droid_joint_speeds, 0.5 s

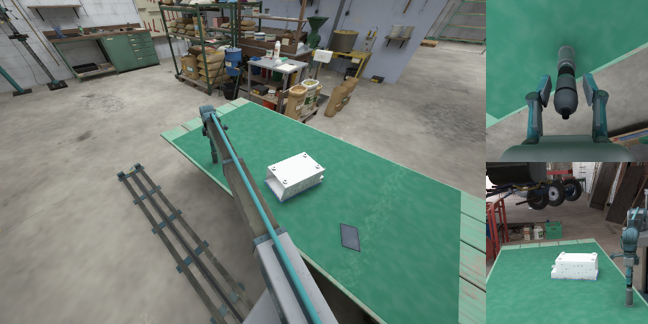R joints -66 94 265 265 0 -94 96, 450 903 151, 0 0 -100, -50 -86 0, 50. Torso joints 580. Base. Head 44 46. Camera 13 226 811, 50 48 -72, 69 -72 0

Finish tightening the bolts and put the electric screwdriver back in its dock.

[0.00, 0.11, 0.005, 0.005, 0.00, -0.11, 0.00, 0.48, 0.000, 0.000, 0.000, 0.000, 0.00, 0.00]
